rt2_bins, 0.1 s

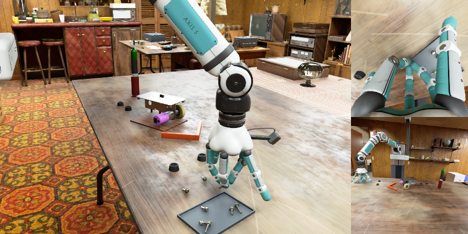R 605 -320 37, 0 0 -100, -100 -10 0, 5, tips 0 -9 145, 98 -32 141, 7 9 146, -6 8 146, -95 -30 142. Base. Camera 230 -858 437, 38 86 -35, 92 -40 0

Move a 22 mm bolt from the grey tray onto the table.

0 137 136 127 128 128 137 255 128 128 128 128 128 128 128 128 128 128 128 128 129 128 129 128 128 128
